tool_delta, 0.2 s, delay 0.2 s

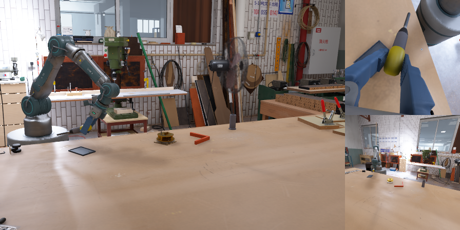R -436 445 1631, -52 85 8, 14 -1 99, 34. Base. Camera 534, 0 22 98, 100 -1 0

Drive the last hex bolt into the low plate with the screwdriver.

R484520495531502450466 B500500500
